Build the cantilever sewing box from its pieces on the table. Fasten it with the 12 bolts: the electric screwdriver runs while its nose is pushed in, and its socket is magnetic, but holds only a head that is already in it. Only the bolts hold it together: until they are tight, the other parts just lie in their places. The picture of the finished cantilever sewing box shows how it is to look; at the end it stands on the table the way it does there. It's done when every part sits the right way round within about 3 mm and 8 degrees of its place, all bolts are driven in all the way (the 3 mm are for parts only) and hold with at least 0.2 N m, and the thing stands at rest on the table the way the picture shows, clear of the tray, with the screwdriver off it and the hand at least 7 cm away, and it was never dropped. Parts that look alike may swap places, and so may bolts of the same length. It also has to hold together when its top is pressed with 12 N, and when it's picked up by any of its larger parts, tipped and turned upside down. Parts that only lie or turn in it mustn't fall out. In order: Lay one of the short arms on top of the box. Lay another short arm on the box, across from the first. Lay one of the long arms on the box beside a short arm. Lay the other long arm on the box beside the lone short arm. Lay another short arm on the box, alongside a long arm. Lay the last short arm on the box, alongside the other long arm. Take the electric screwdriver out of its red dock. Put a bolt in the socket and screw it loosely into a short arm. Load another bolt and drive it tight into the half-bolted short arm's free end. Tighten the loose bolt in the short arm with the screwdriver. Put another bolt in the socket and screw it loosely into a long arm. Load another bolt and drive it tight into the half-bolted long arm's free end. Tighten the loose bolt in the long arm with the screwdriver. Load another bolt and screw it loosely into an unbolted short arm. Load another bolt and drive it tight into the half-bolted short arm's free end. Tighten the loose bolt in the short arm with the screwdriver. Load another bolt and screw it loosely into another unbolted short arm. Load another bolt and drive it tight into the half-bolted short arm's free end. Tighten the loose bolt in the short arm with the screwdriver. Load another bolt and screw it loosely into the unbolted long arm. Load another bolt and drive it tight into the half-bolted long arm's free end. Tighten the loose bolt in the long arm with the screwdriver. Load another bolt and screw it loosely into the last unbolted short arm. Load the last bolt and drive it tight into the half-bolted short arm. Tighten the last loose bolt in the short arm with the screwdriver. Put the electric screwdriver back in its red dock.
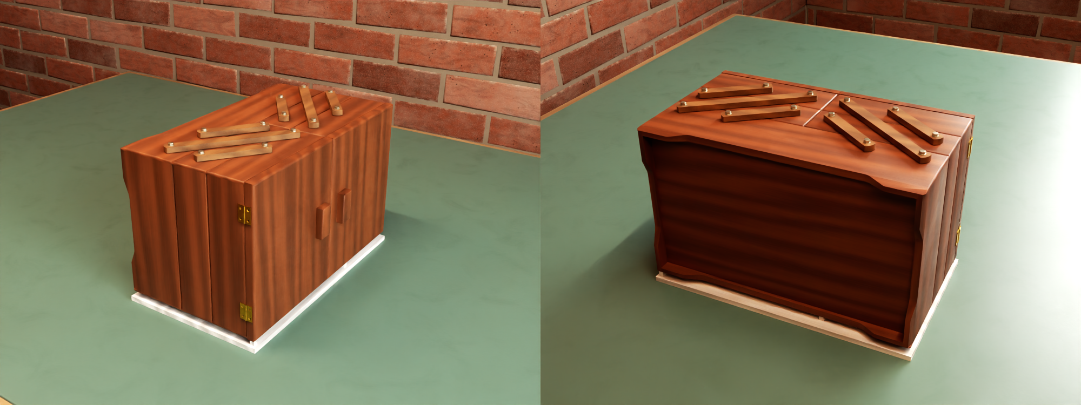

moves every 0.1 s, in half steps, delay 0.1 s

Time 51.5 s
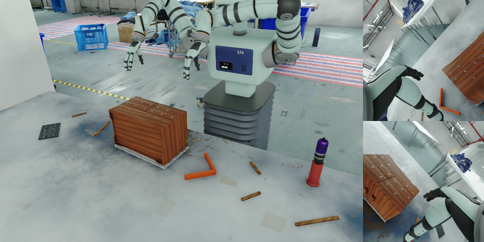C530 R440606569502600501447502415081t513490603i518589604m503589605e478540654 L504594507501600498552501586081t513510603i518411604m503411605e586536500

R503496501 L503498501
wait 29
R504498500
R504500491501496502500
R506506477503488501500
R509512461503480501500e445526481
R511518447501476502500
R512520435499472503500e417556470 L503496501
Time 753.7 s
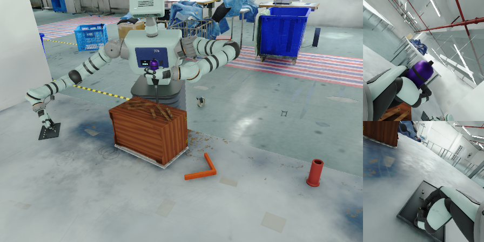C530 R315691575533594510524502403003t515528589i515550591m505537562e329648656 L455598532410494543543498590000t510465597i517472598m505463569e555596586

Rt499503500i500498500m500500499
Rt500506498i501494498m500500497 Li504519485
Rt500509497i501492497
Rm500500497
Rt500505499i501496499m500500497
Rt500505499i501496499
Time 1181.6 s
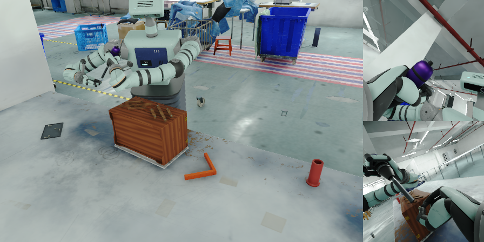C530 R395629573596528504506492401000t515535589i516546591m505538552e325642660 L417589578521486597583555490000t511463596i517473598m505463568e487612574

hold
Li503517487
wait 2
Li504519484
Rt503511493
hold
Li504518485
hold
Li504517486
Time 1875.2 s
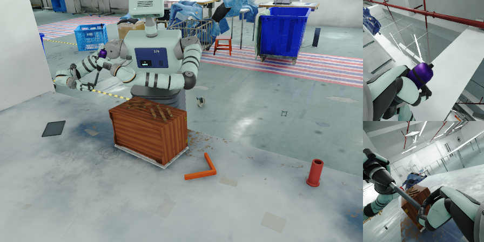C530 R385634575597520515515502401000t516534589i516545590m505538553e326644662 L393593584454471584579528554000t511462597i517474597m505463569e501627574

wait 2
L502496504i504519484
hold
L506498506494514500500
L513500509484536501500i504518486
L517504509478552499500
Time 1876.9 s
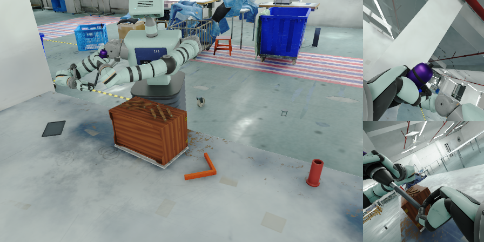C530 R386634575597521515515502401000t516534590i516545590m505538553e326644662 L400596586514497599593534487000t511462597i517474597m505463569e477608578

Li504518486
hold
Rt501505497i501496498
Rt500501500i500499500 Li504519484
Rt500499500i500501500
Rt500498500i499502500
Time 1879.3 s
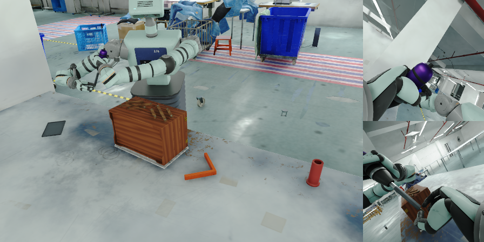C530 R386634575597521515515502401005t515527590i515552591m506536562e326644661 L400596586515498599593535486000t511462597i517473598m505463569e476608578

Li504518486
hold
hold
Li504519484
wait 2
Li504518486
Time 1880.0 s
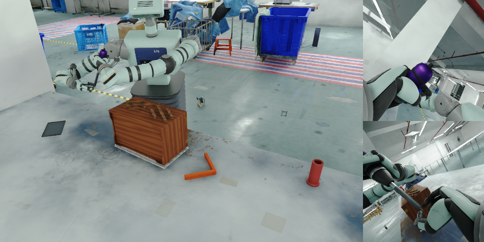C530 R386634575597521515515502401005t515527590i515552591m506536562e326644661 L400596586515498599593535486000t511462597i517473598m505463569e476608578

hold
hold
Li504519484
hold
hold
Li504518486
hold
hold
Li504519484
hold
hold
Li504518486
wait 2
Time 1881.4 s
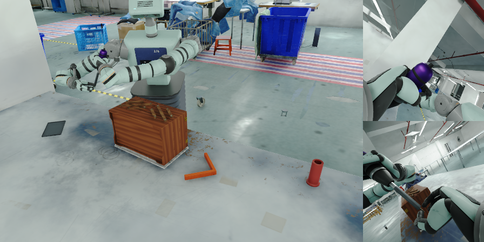C530 R386634575597521515515502401005t515527590i515552591m506536562e326644661 L400596586515498599593535486000t511462597i517473598m505463569e476608578

Li504519484
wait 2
Li504518486
L506492504
L508486504
L510480503500498500500i504519484
L510478503502494500500
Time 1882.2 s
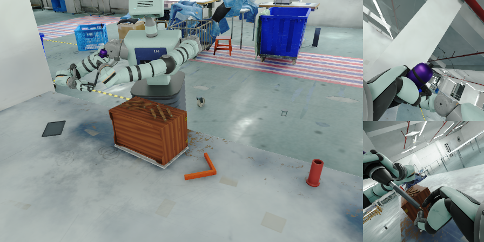C530 R385634575597521515515502401005t515527590i515552591m506536562e326644661 L400594586515498599593535487000t511462596i517473598m505463569e478607577

L506480504504486502500
L502484504508480502500i504518486
L500488502510476499500
L498488502510472499500
L496488502512470501500i504519484
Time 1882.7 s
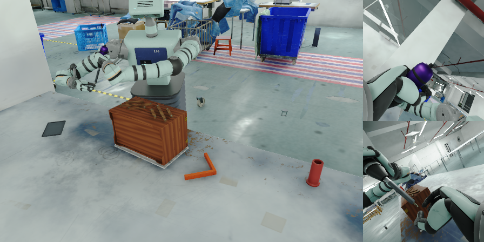C530 R386634575597521515515502401005t515527590i515552591m506536562e326644661 L400591586499490600594535505000t511462597i517473598m505463569e489610573

L496490502512470501500
L498490500512470499500
L498488498512470499500i504518486
L496490500512470499500
L496490500512470501500
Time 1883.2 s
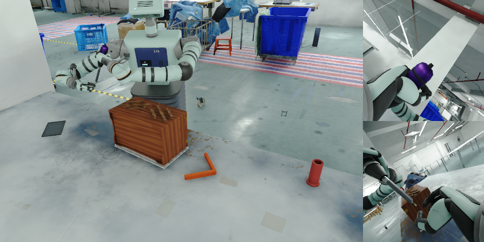C530 R386634575597521515515502401005t515527590i515552591m506536562e326644662 L397588585471479593588532534000t511462597i517473598m505463569e500617572

L496490500512470501500i504519484
L494492500512470499500
L496490498512470499500
L496490496512472501500i504518486
L496492496512472501500
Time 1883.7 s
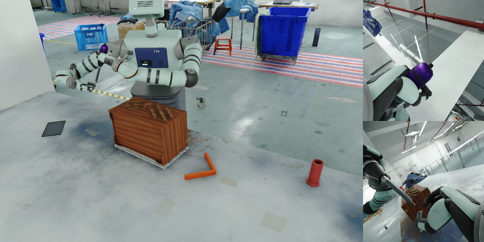C530 R386634575597521515515502401005t515527590i515552591m506536562e326644661 L394587583447468578575526561000t511462597i517474597m505463569e504628574

L496492498512470499500
L498490498512470499500i504519484
L500490496512472501500
L500490496512472501500
L498490496510472499500i504518486
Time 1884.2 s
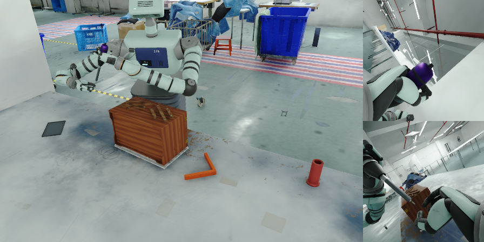C530 R386634575597521515515502401005t515527590i515552591m506536562e326644661 L393585580428460557555518582000t511462597i517474597m505463569e500644582

L498492498508478500500
L500494500506486500500
L502494500504492500500i504519484
hold
hold
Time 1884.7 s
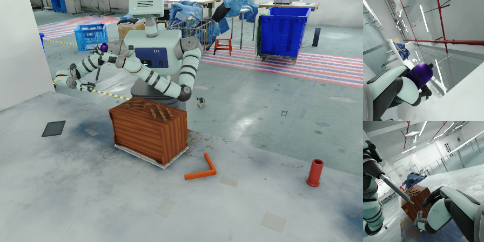C530 R386634575597521515515502401005t515527590i515552591m506536562e326644661 L392584578421457543542512590000t511462597i517473598m505463569e495651587

Li504518486
hold
hold
Li504519484
hold
hold
Li504518486
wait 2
Li504519484
hold
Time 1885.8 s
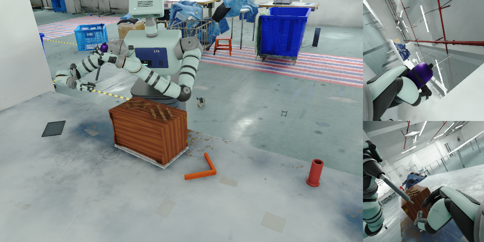C530 R386634575597521515515502401005t515527590i515552591m506536562e326644661 L392584578421457543542512590000t511462597i517474597m505463569e495651587

hold
Li504518486
hold
hold
Li504519484
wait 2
R500496502 L506496502i504518486
R496496502 L516494493500496496500
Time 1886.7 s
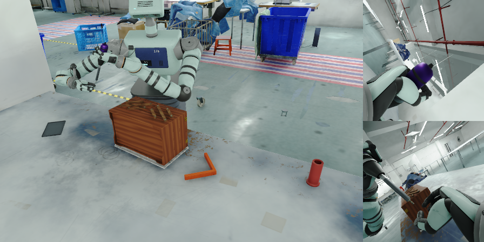C530 R385634575597521515515502401005t515527590i515552591m506536562e326644661 L392584578421457543542512590000t511462597i517474597m505463569e495651587

R490492497498502502500 L527490483502490492500
R485486485496502506500 L544486470503484490500i504519484e539484482
R490478470493500512500 L558486457503478486500e547488483
R511472449489500519500 L565488448503476484500
R532470432487502523500 L567492446505476484500i504518486
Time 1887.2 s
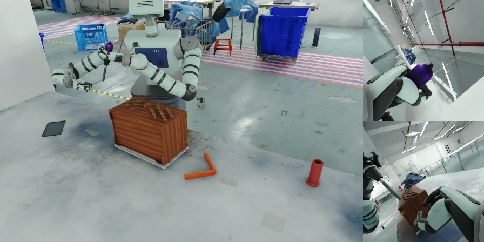C530 R383631569595528513514499401005t515527590i515552591m506536562e325640654 L403583569412464530530506595000t511462597i517474597m505463569e506648583

R552470425485504527500 L569492444505476484500
R564470426483504527500 L567494446505476484500
R568472430481504527500 L565498448503476484500i504519484e544488496
R568476432481504527500 L563502450503476484500
R568478432481504527500 L561508451505476484500
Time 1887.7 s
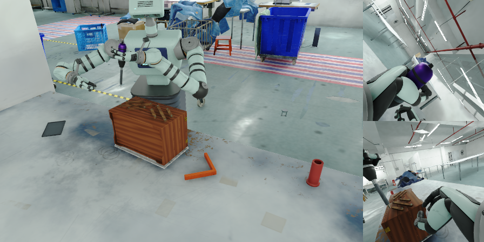C530 R397625548586551506514488402005t515527590i515552591m506536562e329632629 L421584553403477507508499600000t511462597i517473598m505463569e520644581

R571476434483504527500 L559516451505476484500i504518486
R573476436483504527500 L554522455503478486500
R567478444483504525500e556482427 L542526464503482488500
R550482461487504519500 L525530477503488490500i504519484
R531486478493502510500 L511528489502492494500
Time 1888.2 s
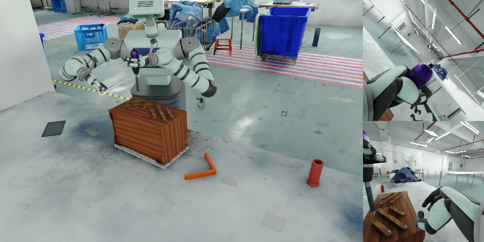C530 R414621530571570496517477404005t515527590i515552591m506536562e342625610 L435591539401490487488495599000t511462596i517473598m505463569e529644584

R514492491 L502520500500496496500
L498510504i504518486
L498502504
R502498504
Li504519484
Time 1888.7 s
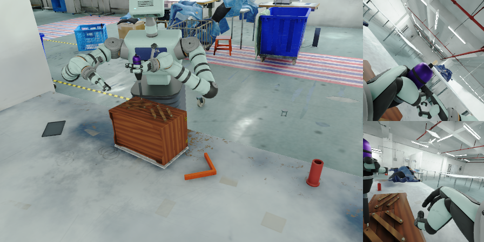C530 R417620528569572494517476405005t515527590i515552591m506536562e343625608 L435596538401492485485495599000t511462597i517473598m505463569e529646585

hold
hold
Li504518486
hold
hold
Li504519484
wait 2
Li504518486
hold
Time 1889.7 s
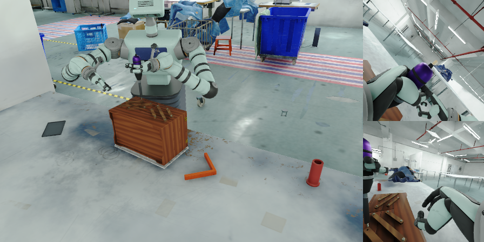C530 R417620528569572494517476405005t515527590i515552591m506536562e343625608 L435596538401492485485495599000t511462597i517473598m505463569e529646585

hold
Li504519484
hold
hold
Li504518486
hold
hold
Li504519484
hold
hold
Li504518486
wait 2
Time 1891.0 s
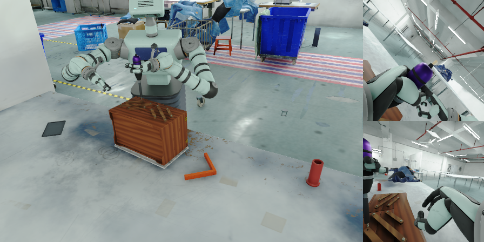C530 R417620528569572494517476405005t515527590i515552591m506536562e343625608 L435596538401492485485495599000t511462597i517473598m505463569e529646585

Li504519484
hold
hold
Li504518486
hold
hold
Li504519484
hold
hold
Li504518486
hold
hold
Li504519484
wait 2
Li504518486
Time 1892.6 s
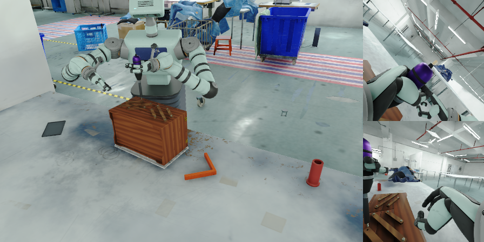C530 R417620528569572494517476405005t515527590i515552591m506536562e343625608 L435596538401492485485495599000t511462597i517473597m505463569e529646585

hold
hold
Li504519484
hold
hold
Li504518486
hold
hold
Li504519484
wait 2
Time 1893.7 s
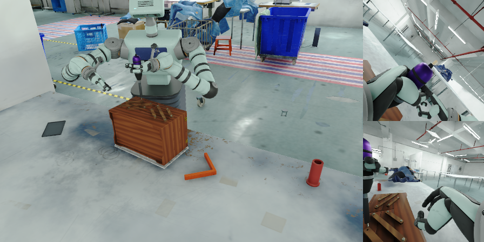C530 R417620528569572494517476405005t515527590i515552591m506536562e343625608 L435596538401492485485495599000t511462597i517473598m505463569e529646585

Li504518486
hold
hold
Li504519484
hold
hold
Li504518486
hold
hold
Li504519484
hold
hold
Li504518486
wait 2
